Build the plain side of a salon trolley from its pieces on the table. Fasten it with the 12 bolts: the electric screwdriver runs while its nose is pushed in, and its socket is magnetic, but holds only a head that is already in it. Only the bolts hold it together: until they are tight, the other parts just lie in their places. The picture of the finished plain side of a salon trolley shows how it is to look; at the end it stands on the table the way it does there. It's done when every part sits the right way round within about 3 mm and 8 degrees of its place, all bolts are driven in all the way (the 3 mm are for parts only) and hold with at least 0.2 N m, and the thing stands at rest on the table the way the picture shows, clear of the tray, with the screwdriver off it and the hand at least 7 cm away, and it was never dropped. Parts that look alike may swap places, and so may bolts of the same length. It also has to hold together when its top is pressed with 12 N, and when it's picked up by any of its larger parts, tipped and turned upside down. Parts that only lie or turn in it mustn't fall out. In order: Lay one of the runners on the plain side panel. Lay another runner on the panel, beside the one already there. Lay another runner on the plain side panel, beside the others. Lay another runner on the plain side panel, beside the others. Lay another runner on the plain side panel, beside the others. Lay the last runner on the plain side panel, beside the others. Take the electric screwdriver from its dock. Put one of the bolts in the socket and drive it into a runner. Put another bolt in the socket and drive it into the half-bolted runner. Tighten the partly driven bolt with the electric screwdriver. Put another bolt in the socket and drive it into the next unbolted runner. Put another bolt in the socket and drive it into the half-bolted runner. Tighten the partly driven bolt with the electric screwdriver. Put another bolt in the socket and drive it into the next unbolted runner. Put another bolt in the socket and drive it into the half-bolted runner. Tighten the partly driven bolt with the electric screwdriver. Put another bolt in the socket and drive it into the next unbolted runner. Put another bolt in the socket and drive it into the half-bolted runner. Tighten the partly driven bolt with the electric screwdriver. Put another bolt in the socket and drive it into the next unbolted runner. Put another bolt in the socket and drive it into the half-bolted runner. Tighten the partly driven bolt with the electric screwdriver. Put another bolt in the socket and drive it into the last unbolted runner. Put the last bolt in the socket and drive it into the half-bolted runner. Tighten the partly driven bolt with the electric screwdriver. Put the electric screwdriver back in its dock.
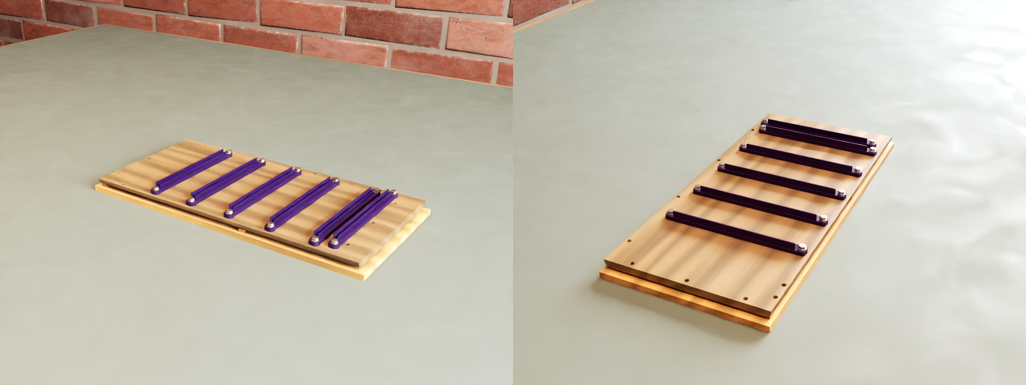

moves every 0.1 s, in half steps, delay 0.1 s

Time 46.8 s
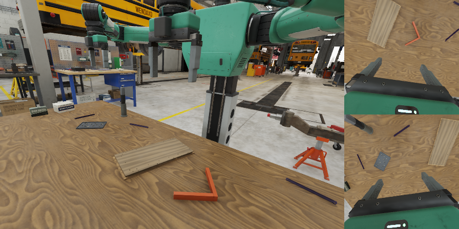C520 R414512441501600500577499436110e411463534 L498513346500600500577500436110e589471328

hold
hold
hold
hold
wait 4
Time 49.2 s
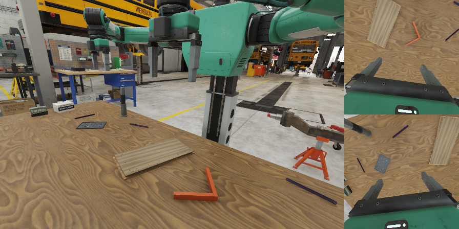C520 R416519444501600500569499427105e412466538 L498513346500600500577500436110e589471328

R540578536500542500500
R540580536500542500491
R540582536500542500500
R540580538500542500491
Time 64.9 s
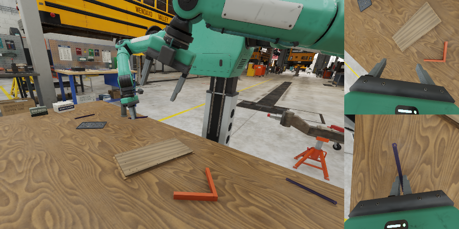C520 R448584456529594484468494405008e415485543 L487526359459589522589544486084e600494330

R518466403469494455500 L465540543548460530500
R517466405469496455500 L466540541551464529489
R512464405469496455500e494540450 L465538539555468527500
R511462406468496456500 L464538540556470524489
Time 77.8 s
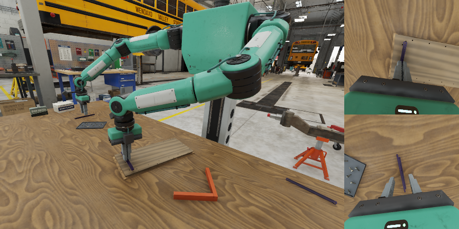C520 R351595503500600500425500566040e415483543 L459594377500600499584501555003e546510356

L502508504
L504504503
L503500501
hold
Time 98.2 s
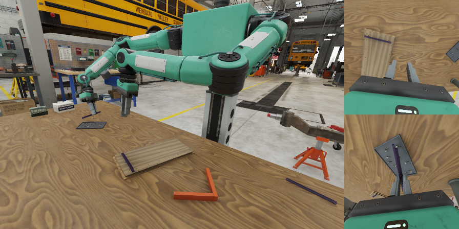C520 R386584471536588468522525594008e416480547 L450556408488599498435493576030e538509362

R565486427507552454500 L495546507501484502500
R567484426508550452500e489512468 L496540500
R567484426510548451500 L499526498
R562482426512544450500
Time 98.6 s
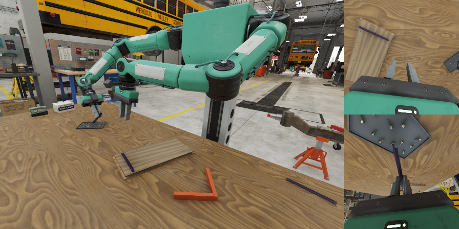C520 R402581453552572454567500575008e413483540 L448566409487599497426492567030e538515366

R563484428513542447500 L503498501
R565484427513540445500
R565484427517536443500 L503498501
R564484430519534442500
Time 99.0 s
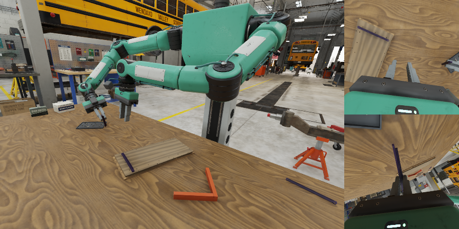C520 R414578438561556444578467553008e412487534 L448566409487599497426492567030e538515366

R564484430519530442500
R564482430521528441500
R563482428522524439500
R561482429523520438500e502532439
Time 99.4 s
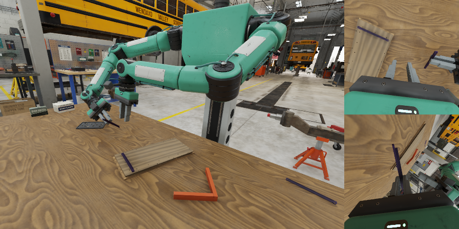C520 R429575420570532436559423525008e411495522 L448566409487599497427492567030e538515366

R560482431524516440500
R558482432523514442500
R551486445519510451500
R536488463512506465500
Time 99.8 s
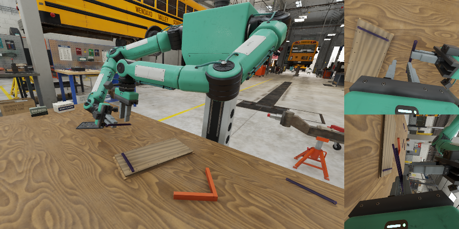C520 R441572406573512432521402505008e412502511 L448566409487599497427492567030e538514366

R520492482507502481500
hold
hold
R503498501500500500500
hold
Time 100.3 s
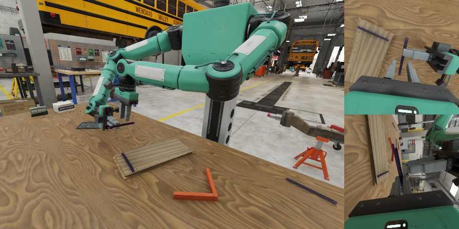C520 R443571403573508432512401502008e413503509 L448566409487599497427492567030e538514366

hold
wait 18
L500506500503500501500
L499518498505502502483
L499520498
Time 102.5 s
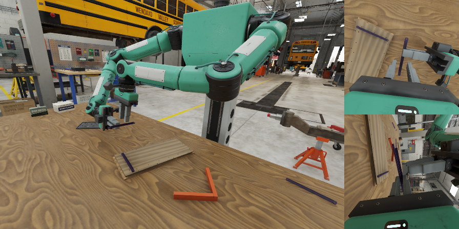C520 R443571403573508432512401502008e413503509 L448568409486599499427490568026e538515366

L499518498501500502483
L498514501
L500510500
L502504499
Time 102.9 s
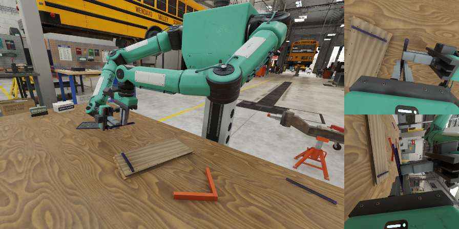C520 R443571403573508432512401502008e413503509 L447571409486599500427490568009e539517367

hold
L503498501500500500491
L503498501
hold
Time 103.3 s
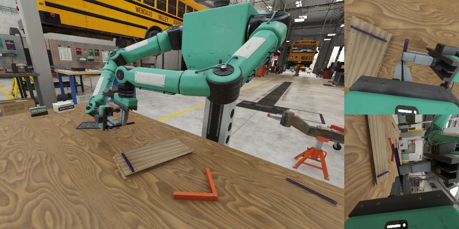C520 R443571403573508432512401502008e413503509 L447572409486599500427490568003e538517367

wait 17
R502498499500500500515
R502498499500500500513
hold
hold
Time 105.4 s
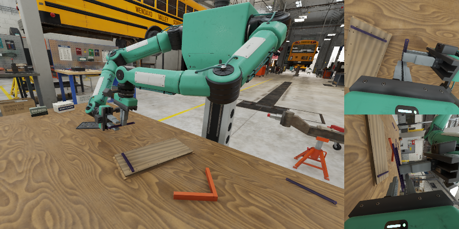C520 R443571403573508432512401502021e413503508 L447572409486599500427490568003e538517367

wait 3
R494496510
R483496519
R468494531
R461494539501500502505
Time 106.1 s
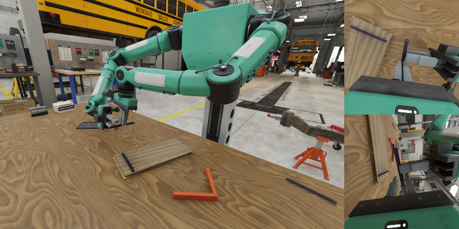C520 R441571405573508432512401502021e413503510 L447572409486599500427490568003e538517367

R468494535 L509502491502486499500
R480496523500500500497 L516508479505470497500
R492496511 L526518461506448495500
L534526446507426492500
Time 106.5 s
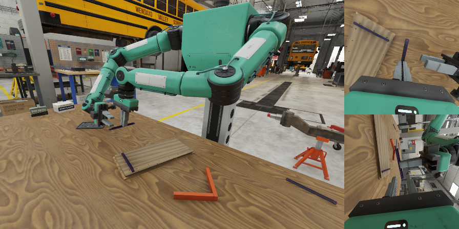C520 R433570412573508432512401502023e412501514 L449573406487599500417489555003e542520366

L538530440509416491500
L540530439507414492500
L540528441505414491500
L539528443504416489500
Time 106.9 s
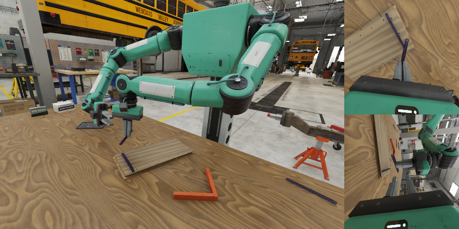C520 R433570412573508432512401502023e412501515 L457580392494600500400494493003e551526364

L534538450503428492500
L524546462500444496500
L516544477498466496500
L507534492
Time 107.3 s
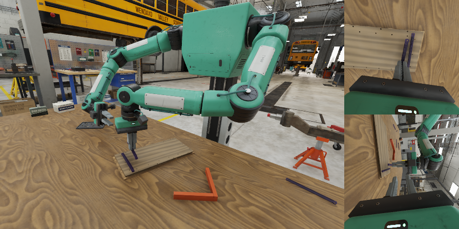C520 R433570412573508432513401502023e412501515 L463588383499600500414499449003e555531365

L503520501
hold
hold
hold
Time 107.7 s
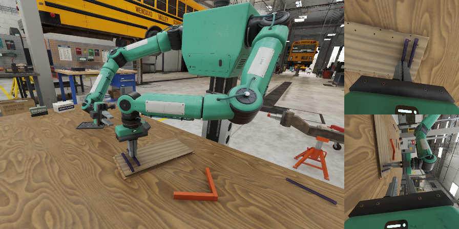C520 R433570413573508432512401502023e412501515 L463593382500600500417499445003e555532366

hold
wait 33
L503504501
L503510501501500502500
L503512501
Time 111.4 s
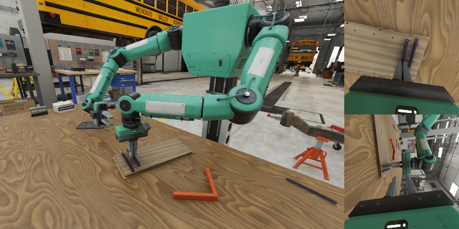C520 R433570413573508432512401502023e412501515 L463594382499600500417499445003e555533366

L504510500
hold
L503500501
hold
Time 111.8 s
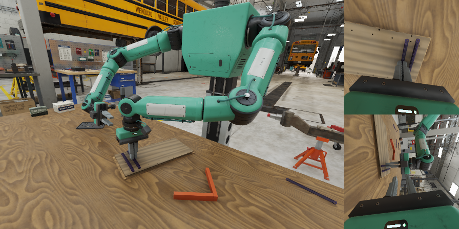C520 R433570413573508432512401502023e412501515 L463596382499600500417499445003e556533367

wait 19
L503498501500500500519
hold
hold
hold
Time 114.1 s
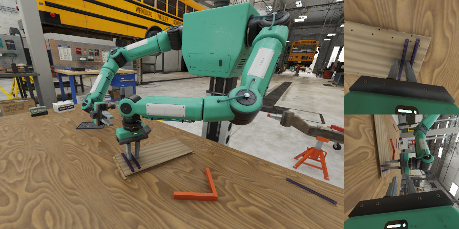C520 R433570413573508432512401502023e412501515 L463596382499600500417499445022e556533367

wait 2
L502496499
L502488499
L498478496
L490482489
L485494483499500498524
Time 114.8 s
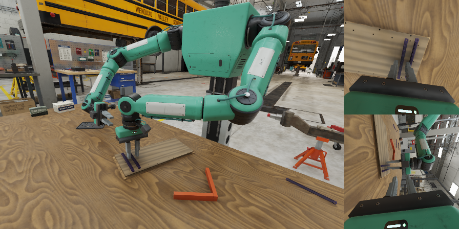C520 R433570413573508432512401502023e412501515 L463594382499600500417499445022e556533366

L489506487
L496514495
L500514496
L497508495
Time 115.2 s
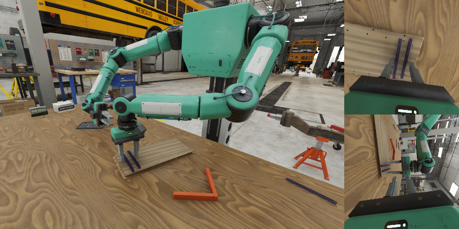C520 R433570412573508432512401502023e412501515 L460595379500600500417500445046e553531367

L496502495
L494500496
L496498495
L496498495
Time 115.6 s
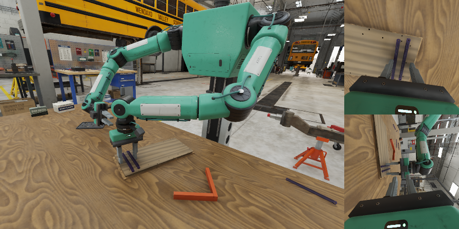C520 R433570413573508432513401502023e412501515 L459596378500600500417500445046e551531368

hold
hold
hold
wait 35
L500500500
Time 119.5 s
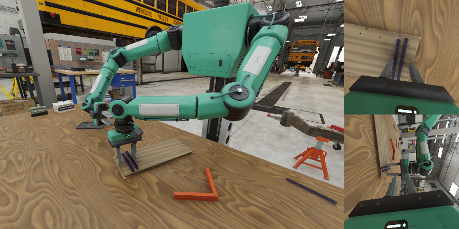C520 R433570413573508432512401502023e412501515 L458596378500600500417500445046e551531368

hold
hold
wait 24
L503498501
L505488502
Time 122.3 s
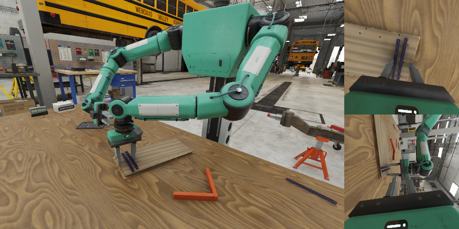C520 R433570413573508432512401502023e412501515 L458596378500600500417500445046e550530368

L507470501
L510442497501502502500
L520426490501506502484
L553446477500518500500
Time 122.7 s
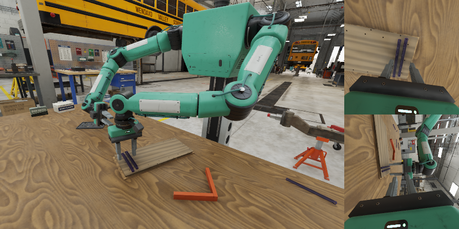C520 R433570412573508432512401502023e412501515 L459590378499600500416499445046e552529366

L581478466500528500500e571504455
L594496460500532500500
L595500461500534500500
L593500462500534500500
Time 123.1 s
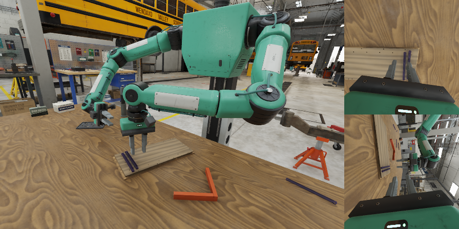C520 R433570412573508432512401502023e412501515 L474583371499600500408499461030e566529355

L591500463501532497500
L592498460501532497500
L592498460500534500500
L593500462500534500500
